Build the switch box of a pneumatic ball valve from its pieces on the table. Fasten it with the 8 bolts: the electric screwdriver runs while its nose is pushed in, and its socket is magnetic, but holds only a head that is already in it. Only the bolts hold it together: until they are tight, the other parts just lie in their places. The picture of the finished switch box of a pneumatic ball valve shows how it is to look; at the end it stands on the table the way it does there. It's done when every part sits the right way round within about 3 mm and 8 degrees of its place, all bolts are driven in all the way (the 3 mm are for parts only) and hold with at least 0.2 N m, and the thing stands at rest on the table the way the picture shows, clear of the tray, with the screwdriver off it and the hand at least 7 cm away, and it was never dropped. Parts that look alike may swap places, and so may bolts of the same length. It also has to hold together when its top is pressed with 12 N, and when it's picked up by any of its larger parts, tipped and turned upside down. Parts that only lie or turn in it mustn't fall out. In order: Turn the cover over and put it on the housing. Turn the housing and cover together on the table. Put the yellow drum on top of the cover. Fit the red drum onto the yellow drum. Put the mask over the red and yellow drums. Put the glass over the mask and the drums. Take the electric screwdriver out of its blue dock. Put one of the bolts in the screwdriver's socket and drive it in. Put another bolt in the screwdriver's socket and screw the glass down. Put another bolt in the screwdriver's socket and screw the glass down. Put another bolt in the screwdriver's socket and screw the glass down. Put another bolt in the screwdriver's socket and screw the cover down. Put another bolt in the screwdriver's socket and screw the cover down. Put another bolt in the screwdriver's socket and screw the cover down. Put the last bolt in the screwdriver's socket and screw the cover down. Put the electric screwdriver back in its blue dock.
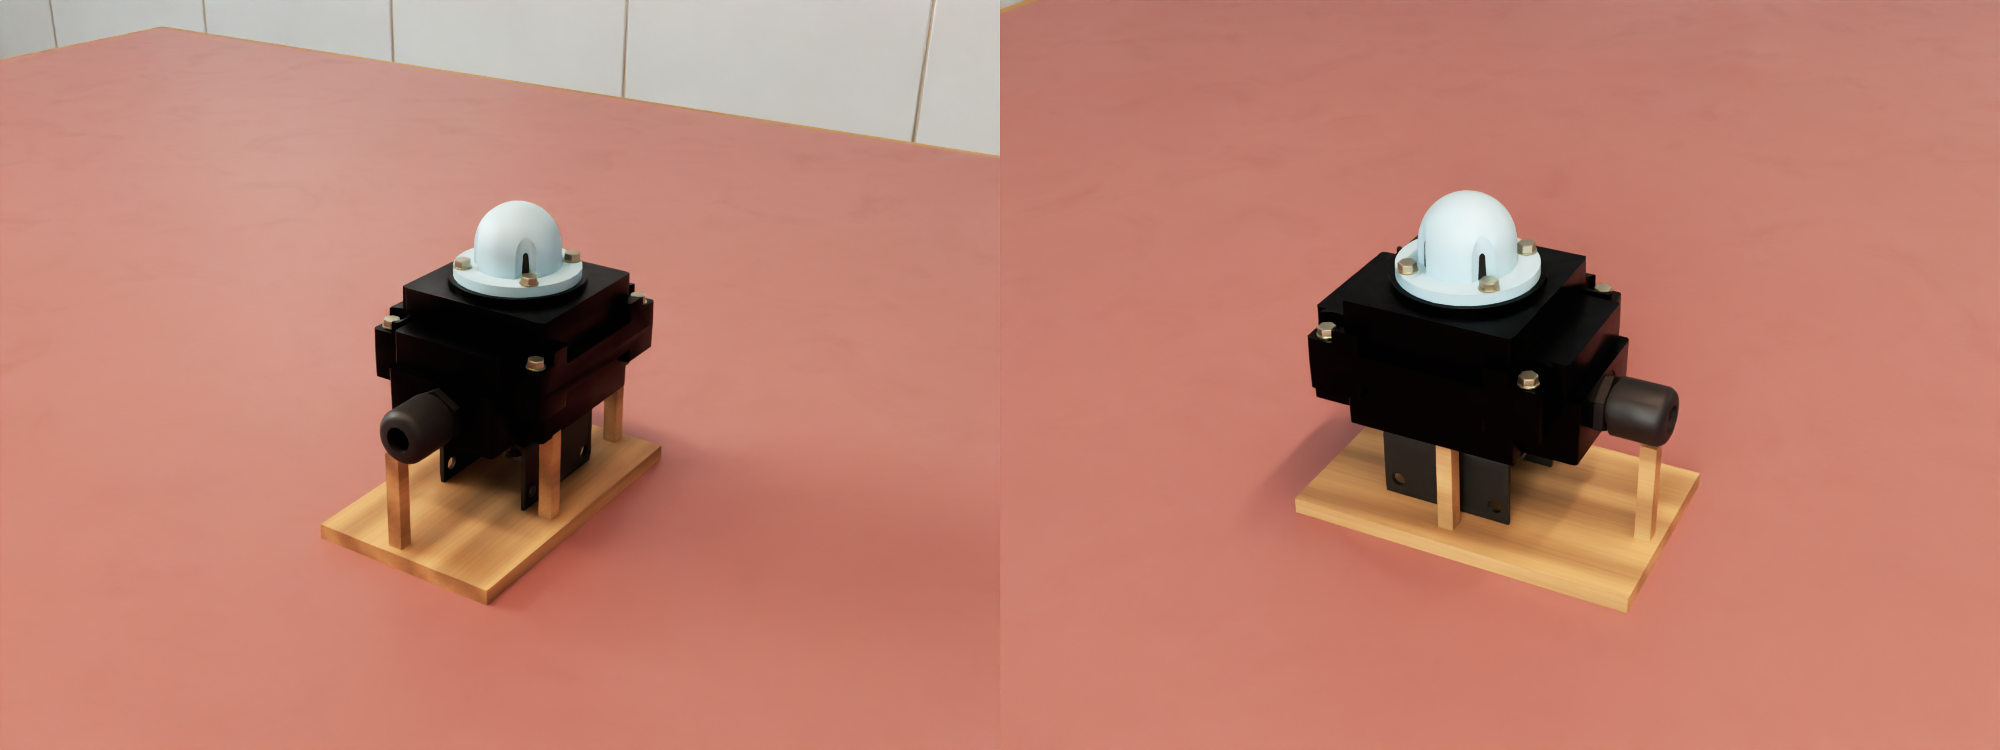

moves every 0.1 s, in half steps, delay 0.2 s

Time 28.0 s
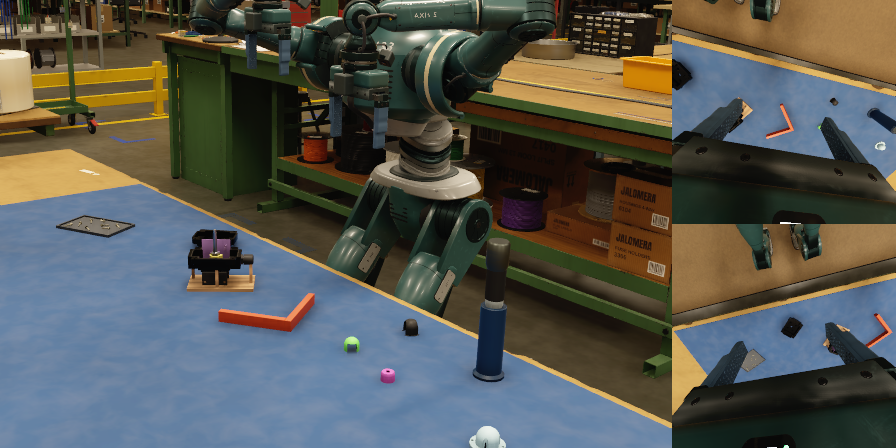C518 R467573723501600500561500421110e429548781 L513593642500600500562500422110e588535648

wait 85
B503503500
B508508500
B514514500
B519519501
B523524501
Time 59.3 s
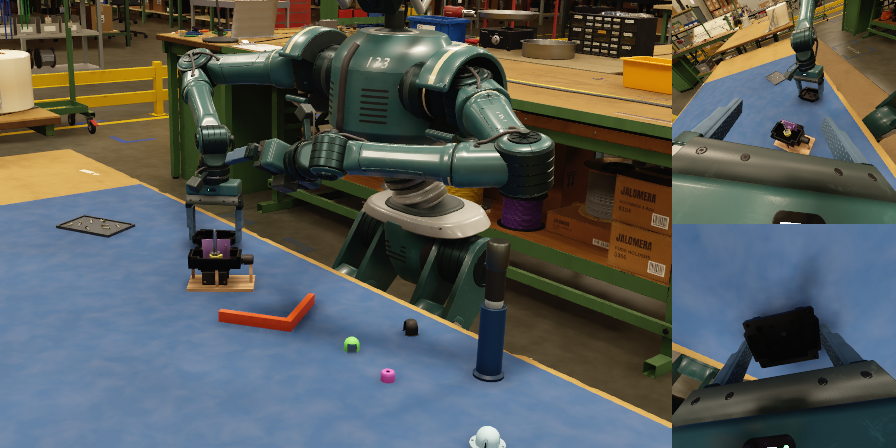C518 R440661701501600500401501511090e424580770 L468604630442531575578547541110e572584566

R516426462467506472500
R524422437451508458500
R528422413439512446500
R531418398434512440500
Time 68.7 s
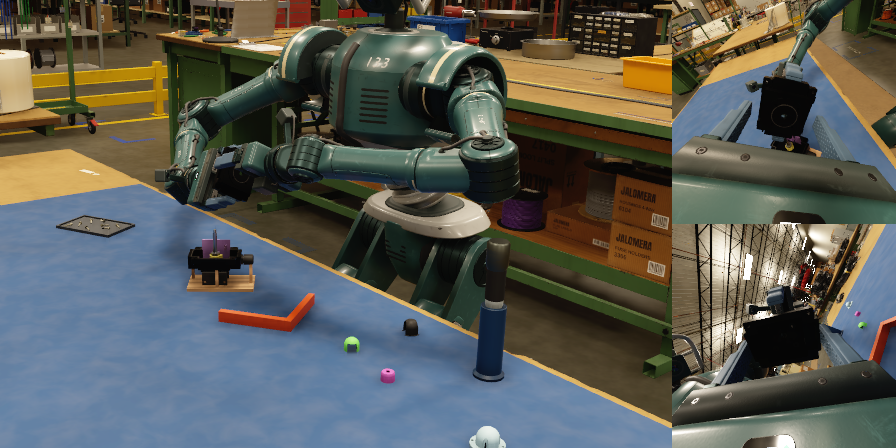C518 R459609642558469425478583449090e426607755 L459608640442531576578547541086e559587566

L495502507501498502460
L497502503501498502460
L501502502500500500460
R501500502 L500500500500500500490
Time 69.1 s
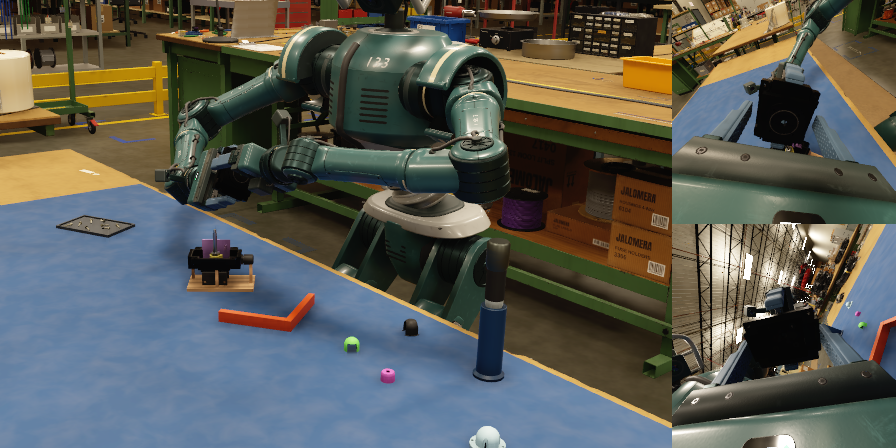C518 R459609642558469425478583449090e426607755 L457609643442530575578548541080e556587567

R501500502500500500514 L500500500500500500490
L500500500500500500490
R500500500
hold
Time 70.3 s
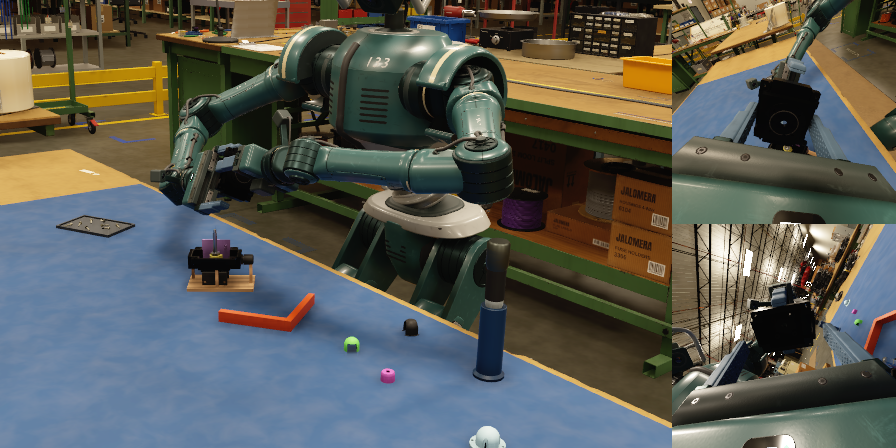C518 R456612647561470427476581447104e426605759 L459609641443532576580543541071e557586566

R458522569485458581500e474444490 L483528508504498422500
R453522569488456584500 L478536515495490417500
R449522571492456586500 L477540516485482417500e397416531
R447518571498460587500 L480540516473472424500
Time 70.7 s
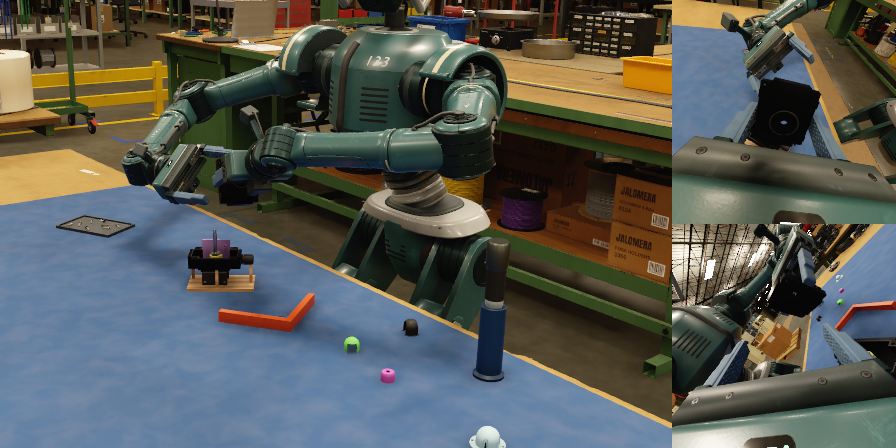C518 R448616661585499447457558431104e422595759 L457613640463549579591501542071e547577567

R441514573502462588500 L480540513462464428500
R438514573506466587500 L480540511455454434500
R437512571510470587500 L478540508448446444500
R435510570515474586500 L480540503441438455500
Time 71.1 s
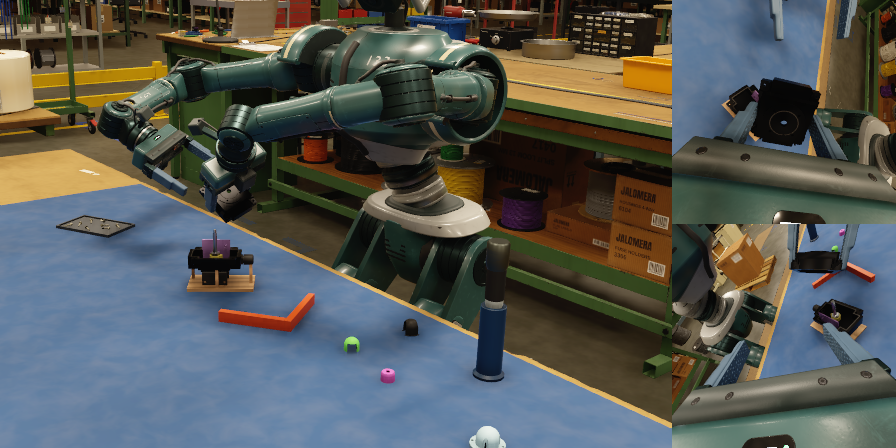C518 R436620676581551472453527416104e420583761 L453622644486576563569462561071e525559576

R436508567516480584500 L482542499440434466500e421414641
R435506563516488577500 L486540496445438480500e439442631
R441502555515492567500 L491538495456450489500e454482593
R459498538513496548500 L495536497472470494500e468512543
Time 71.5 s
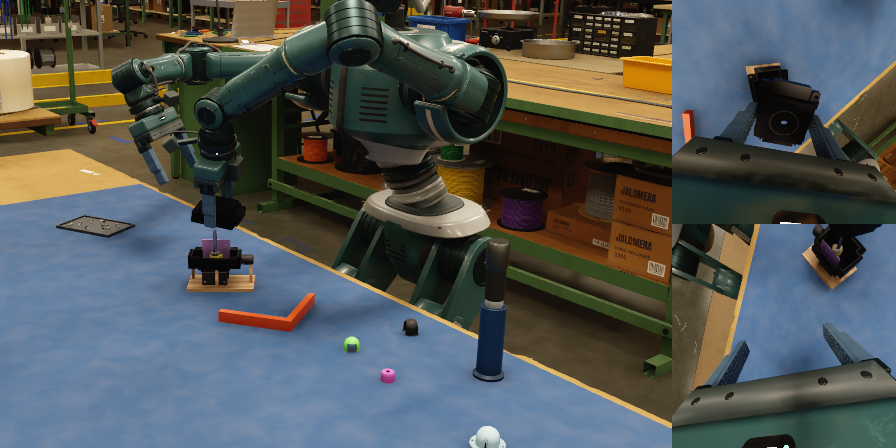C518 R423622691538592491459508409104e423576768 L448631644498597523522478595071e506539600

R478498520508498529500 L499534498489486499500e481526508
R489500509 L500524500e491524492
R497500503501500504500 L503512503500500500500
hold
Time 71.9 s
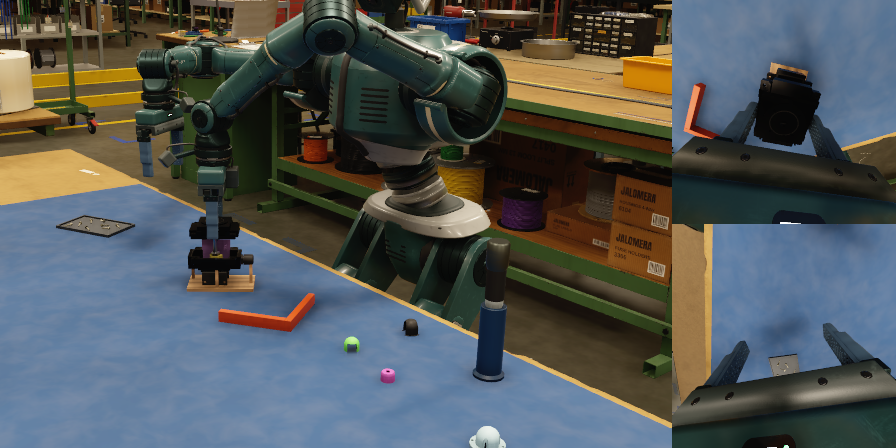C518 R414622699503600500461501408104e426573773 L447639643500600501497499600071e499539612

hold
L500500500
hold
hold
hold
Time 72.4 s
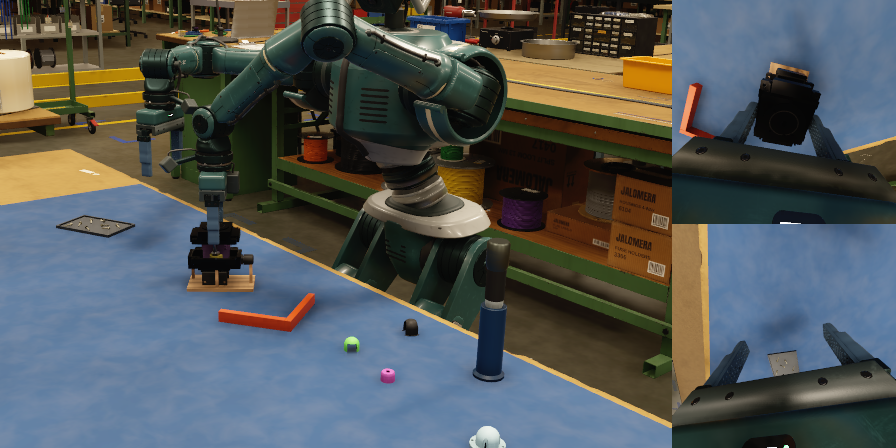C518 R414622700501600500461501408104e426573774 L448641643500600500497500600071e499541611

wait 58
L500500500498500501500e501506494
L498500501
Le500510490
L500502500
L502506499496500498500e496514495
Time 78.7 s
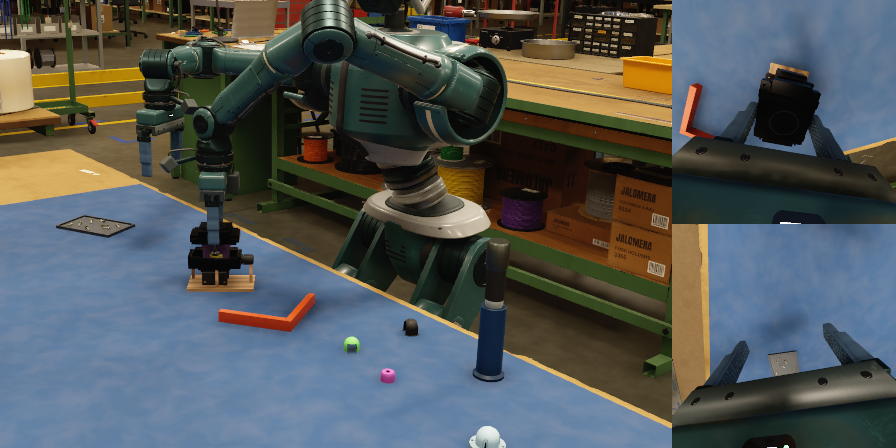C518 R414622700501600500461501408104e426574774 L447641643500600500497500600071e499542611

L500506500493500495500
L500506500493500495500e491518505
L500506500495500497500
L500506500496500501500e497510497
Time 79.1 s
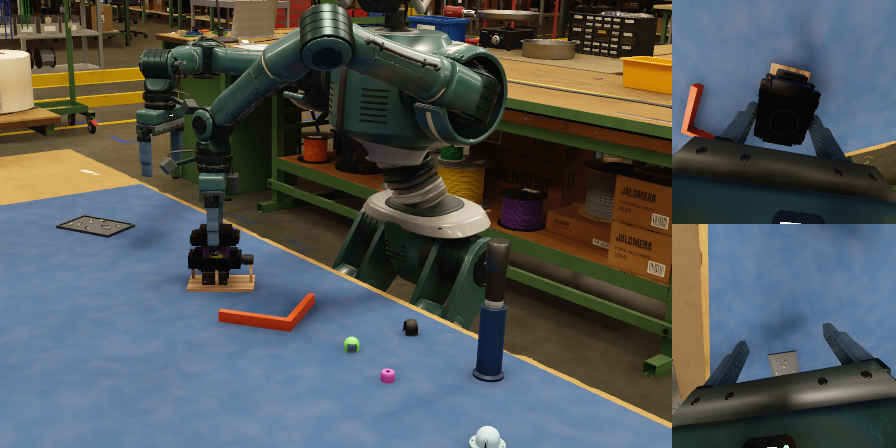C518 R414622700501600500461501408104e426574774 L447641643502600497497503600071e498544610

L500502500498500507500
R500500500 L500502500502500512500
L499500498506500511500
L500500500509500508500
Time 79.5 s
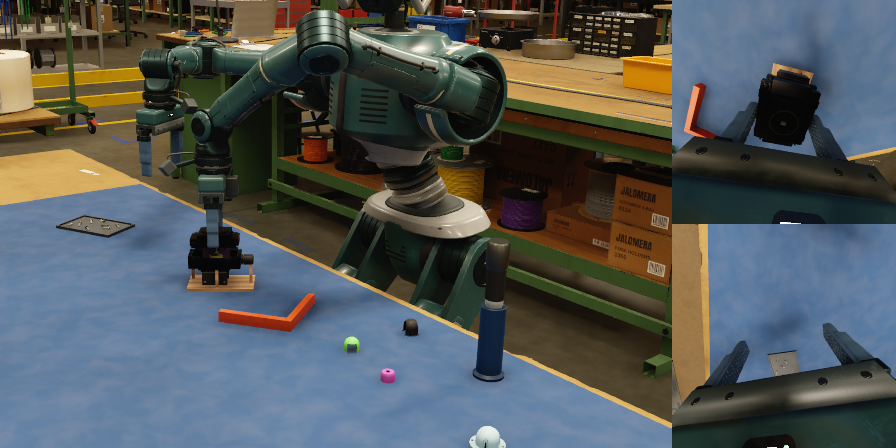C518 R414622700501600500461501408104e426574774 L447643643501600494497506600071e497546610

L501500502512500503500
L501502502512500496500
L503502500510500490500
L503502500504500489500
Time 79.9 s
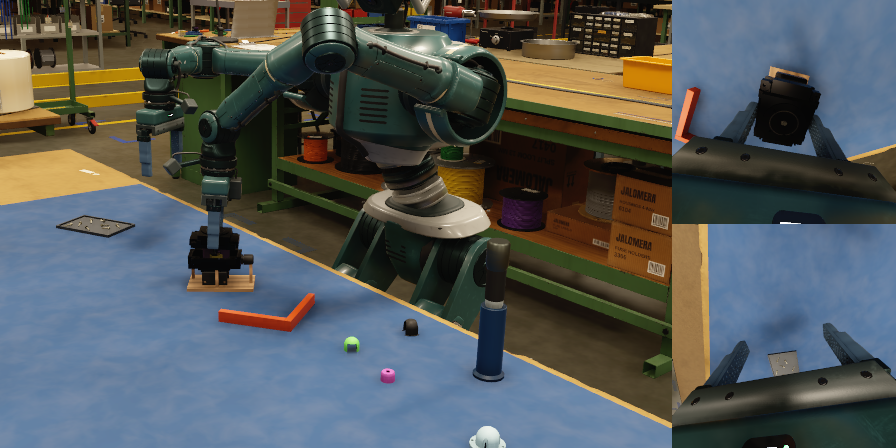C518 R414622700501600500461501408104e426574774 L447643643495600500497500600071e499546606

L502504499497500490500
L500504497491500492500
L500504497488500494500
L499504496487500500500
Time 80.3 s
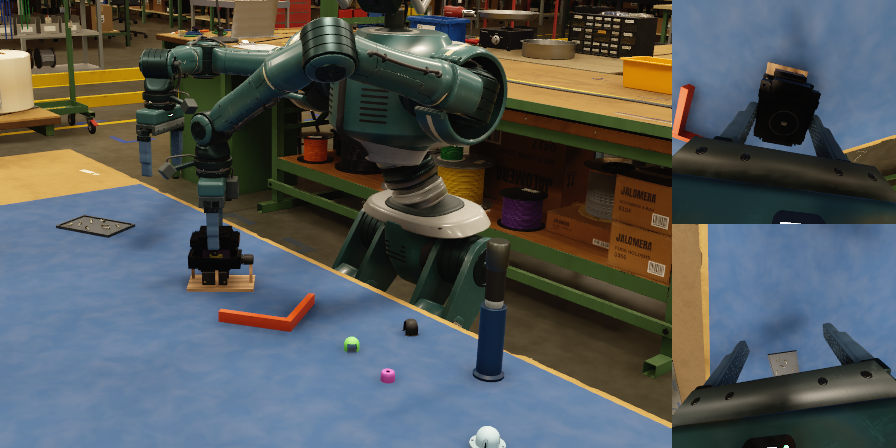C518 R414622700501600500461501408104e426574774 L447643643502600504497496600071e499549605

L499504496489500506500
L499506498495500509500
L497504500500500513500
L498506501506500511500
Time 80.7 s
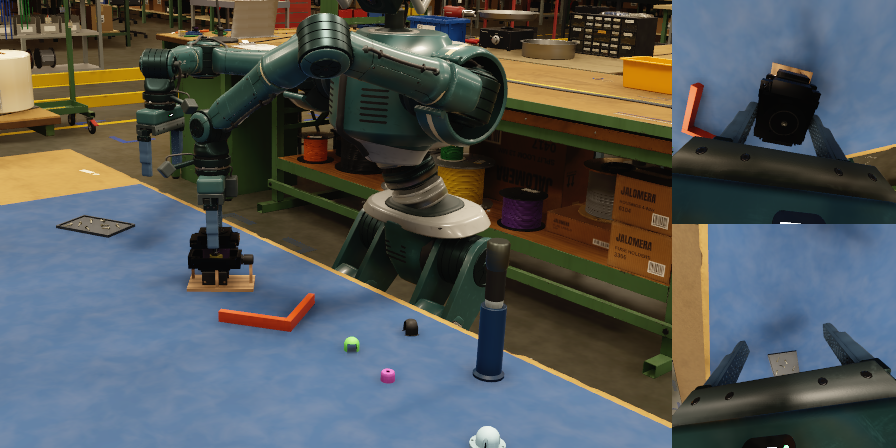C518 R414622700501600500461501408104e426574774 L447643643502600496497504600071e497547609

L498506501511500507500
L498506501510500500500
L500506500507500497500
L500508500501500494500
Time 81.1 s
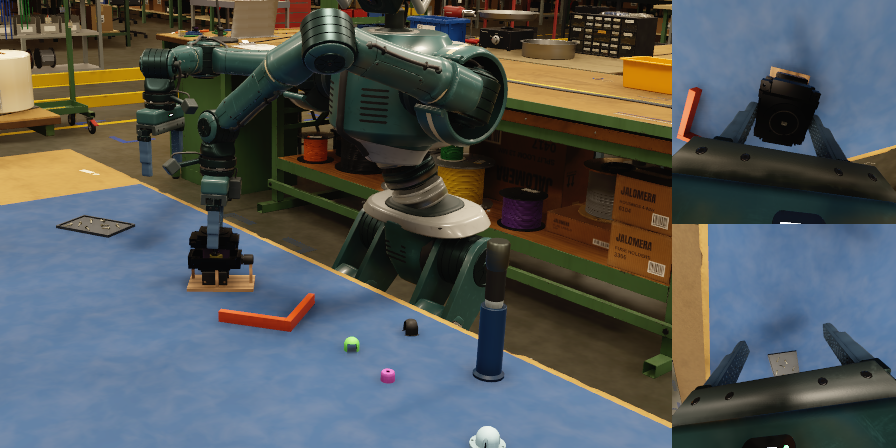C518 R414622700501600500461500408104e426574774 L447643643495600499497501600071e499546606

L502512499495500494500
L502512499493500495500
L500500500503500503500
L498500501505500503500
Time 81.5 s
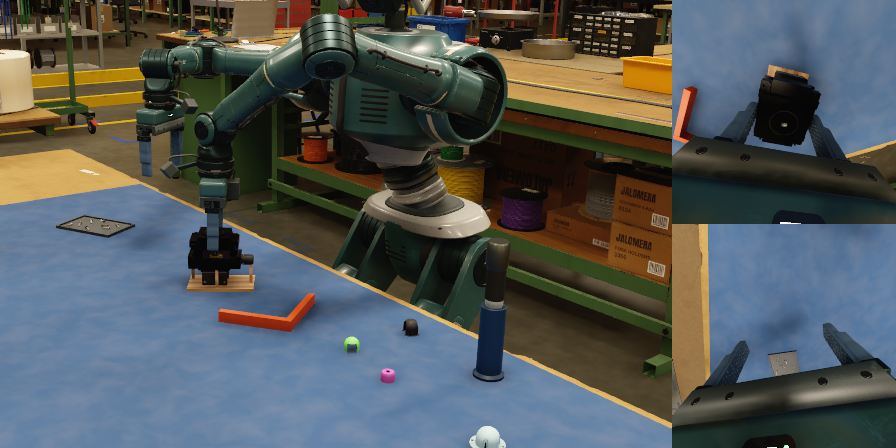C518 R414622700501600500461501408104e426574774 L447643643498600501497499600071e499548606

hold
L500500500
hold
hold
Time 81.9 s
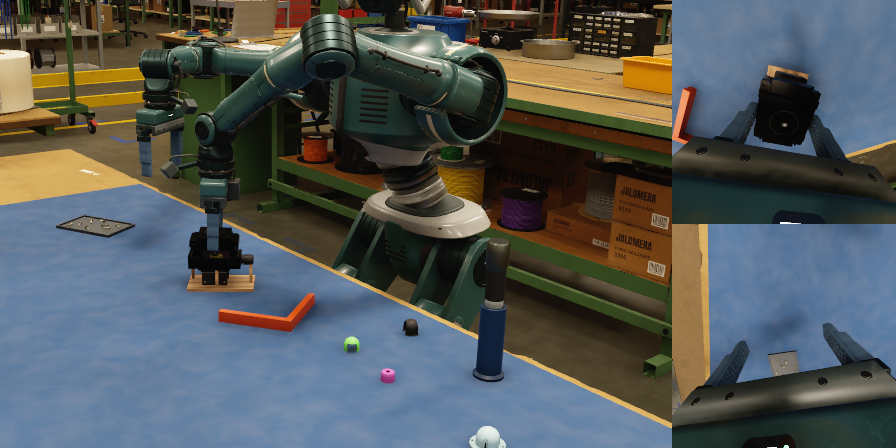C518 R414622700501600500461501408104e426574774 L447643643497600502497498600071e499548605

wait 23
L500500500
L500504500499500498500
L500510500
L500512500499500498500
L500512500499500498500
L501512502499500498500
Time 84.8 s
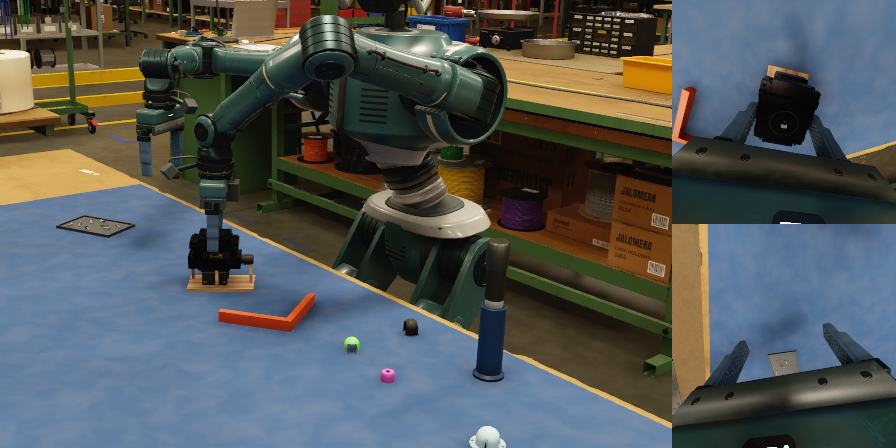C518 R414622700501600500461501408104e426574774 L447644643498600502497498600071e499548606

L501512502499500498500
L501510502499500498500
L501508502499500498500
L501506502
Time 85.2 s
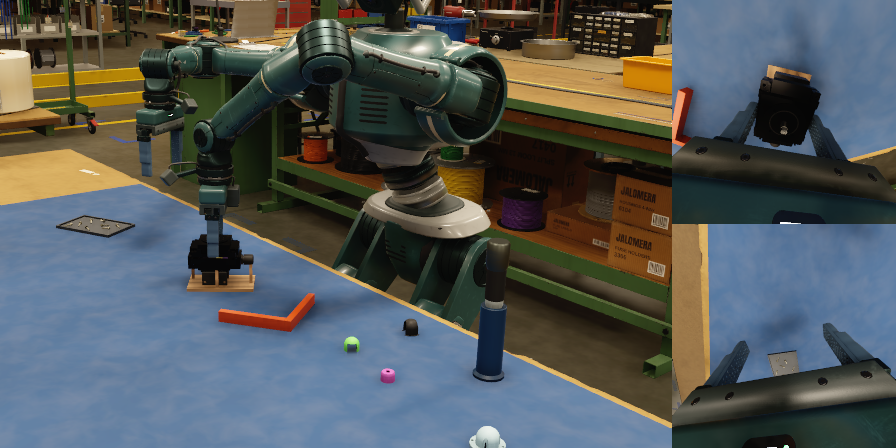C518 R414622700501600500461501408104e426574774 L447647643499600501497499600071e497550606

hold
L500500500
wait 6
L500500500500500500514
L501500502500500500509
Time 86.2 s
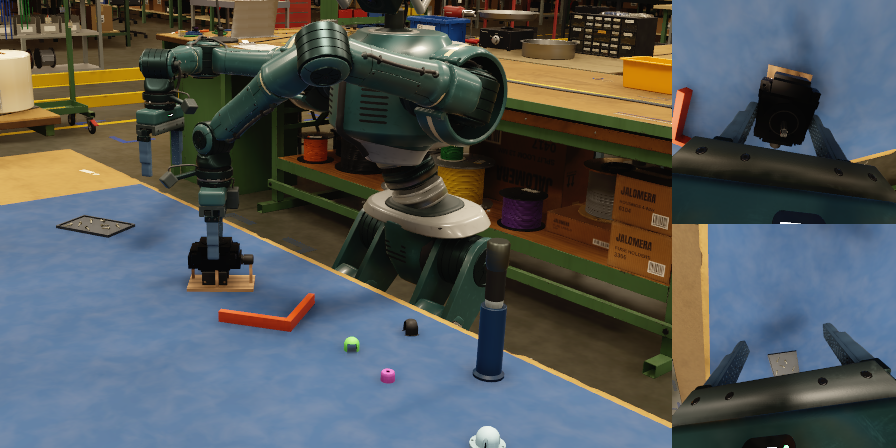C518 R414622700501600500461501408104e426574774 L447648643500600500497500600071e497551607

hold
hold
hold
hold
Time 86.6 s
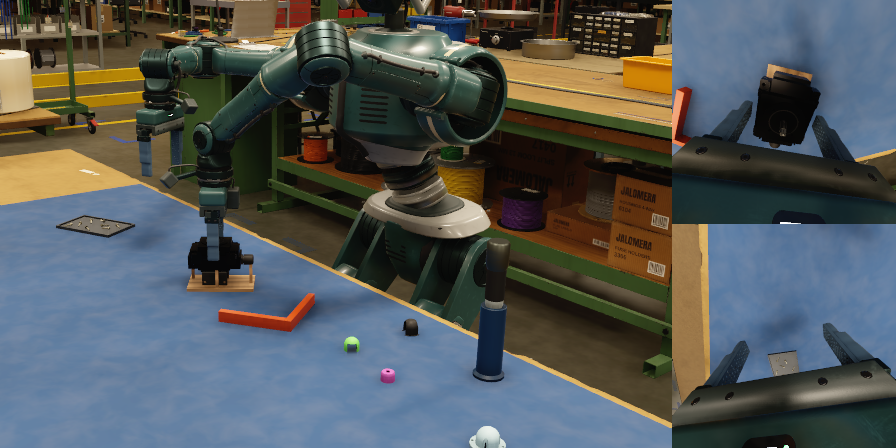C518 R414622700501600500461501408104e426574774 L447648644500600500497500600085e497551607

L500500500500500500505
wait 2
L500502500
L500506500
L500508500
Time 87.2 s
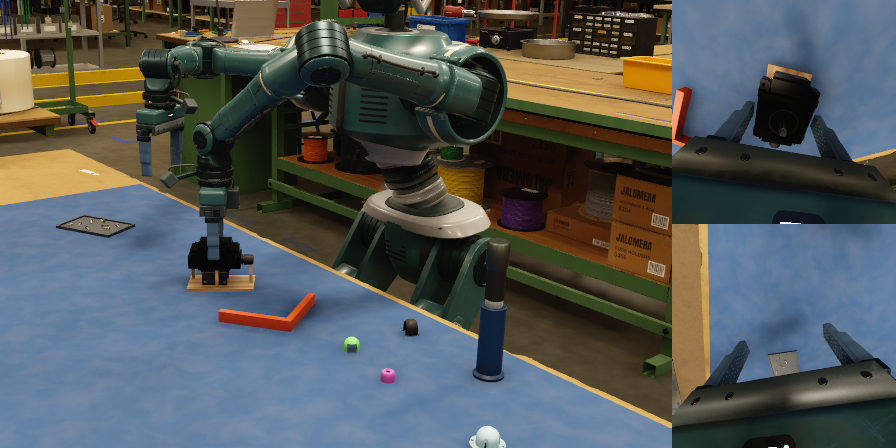C518 R414622700501600500461501408104e426574774 L447648644500600500497500600080e497550607

L500510500
L500510500
L500508500500500500460
L499502498500500500460
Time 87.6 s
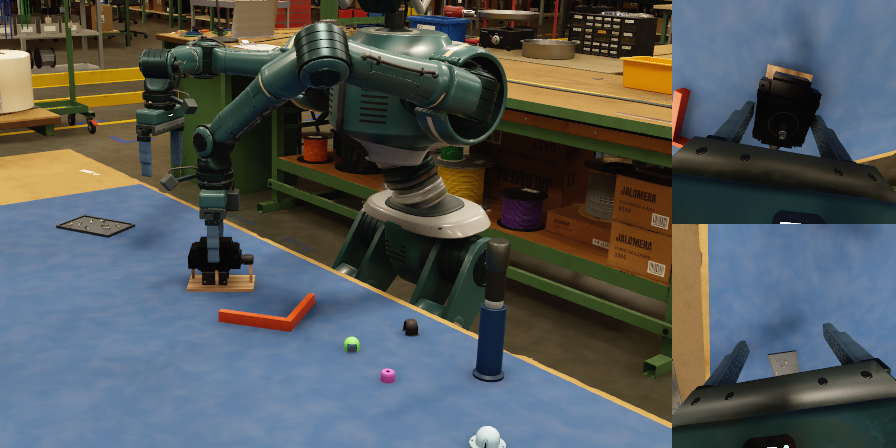C518 R414622700501600500461501408104e426574774 L447649644500600500497500600080e497551607

L499500498500500500460
L500500500501500502490
L500500500501500502490
L500498500500500500490
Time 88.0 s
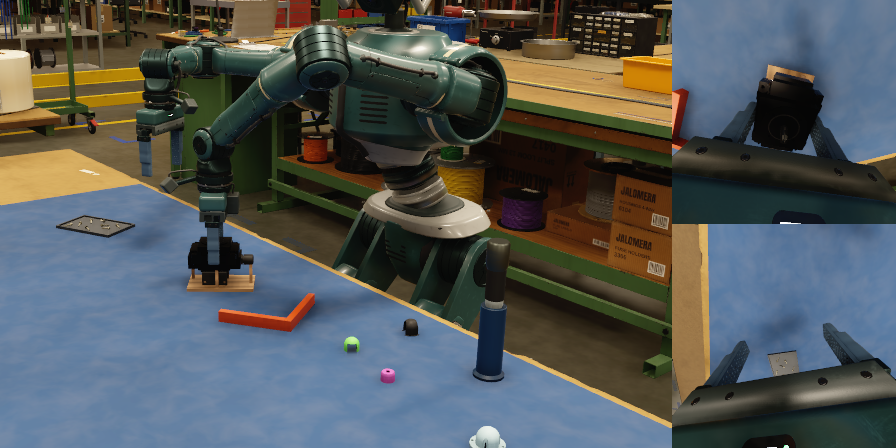C518 R414622700501600500461501408104e426574774 L447650643500600500497500600072e496552607

L500496500500502500500
L500494500500510500500
L498492501500524500500
L498492501500540500500
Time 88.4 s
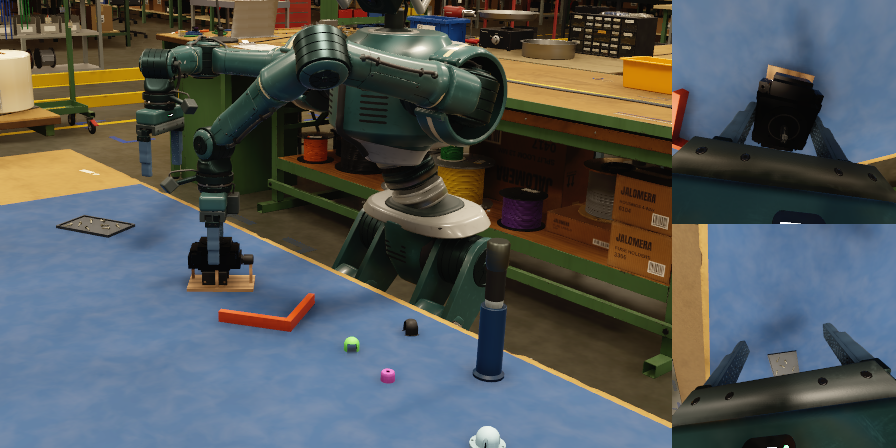C518 R414622700501600500461501408104e426574774 L447650643500600500497500600072e497552607

L498492501500554500500
L500494500500564500500
L500496500500566500500
L500498500502564499500
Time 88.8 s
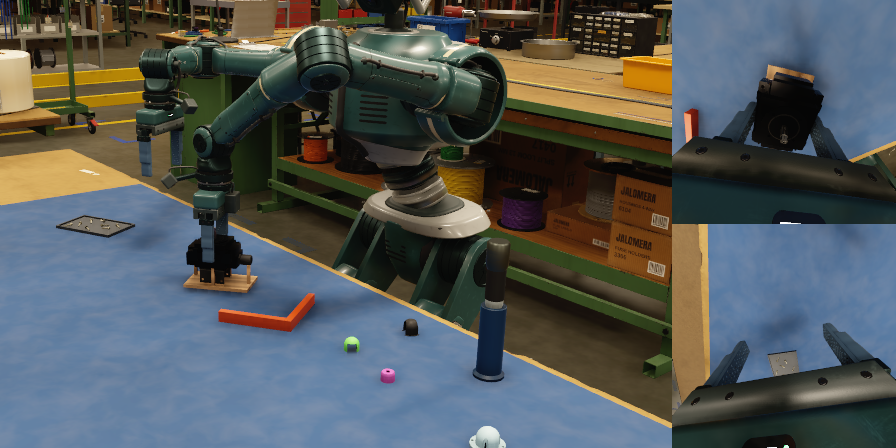C518 R414622700501600500461501408104e426574774 L447649644500600500524500597072e497553606

L500498500502558499500
L500500500500546500500
L500502500500528500500
L500504500500514500500
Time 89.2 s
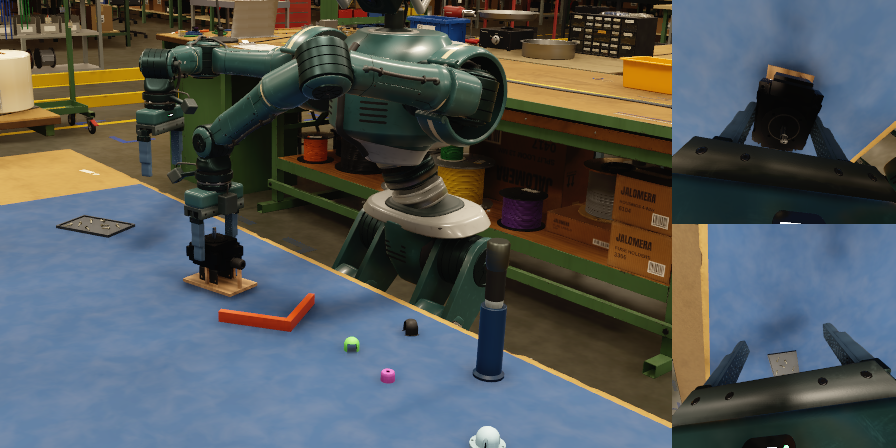C518 R414622700501600500461501408104e426574774 L447649644500600501566499576072e498556603

L502502499
L502500499500502500500
hold
L500498500
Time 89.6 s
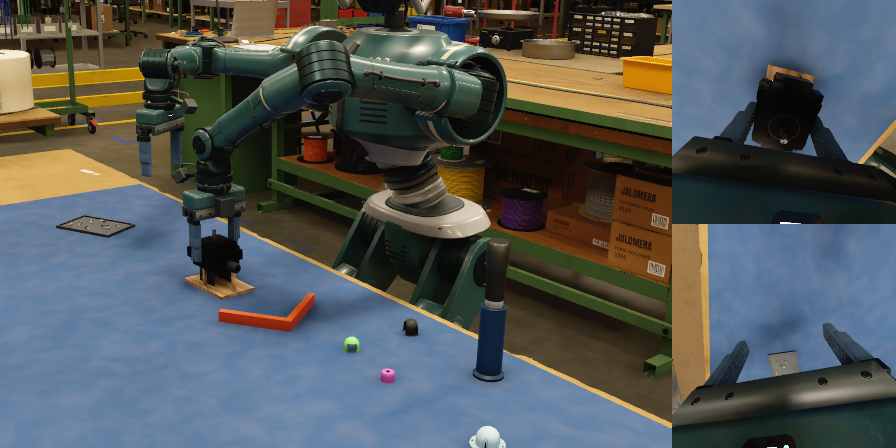C518 R413622700501600500461501408104e426574774 L447650644500600501575500566072e498557603

hold
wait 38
L500502500500500500514
L500502500500500500510
hold
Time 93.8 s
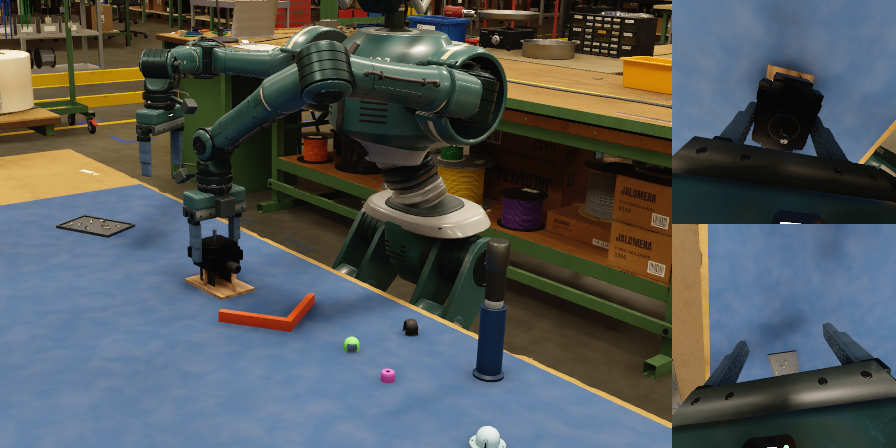C518 R414622700501600500461501408104e426574774 L447650644500600500576500566072e498557602

hold
L500498500
L501490502
L500480500
L500464500
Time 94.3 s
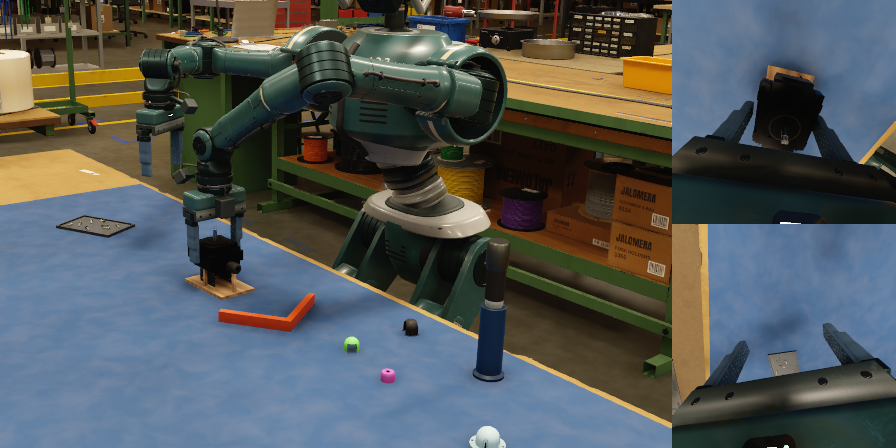C518 R414622700501600500461501408104e426574774 L447650644500600500576500566082e498557603

L500448497e513464497
L510440487
L523442471
L538454449
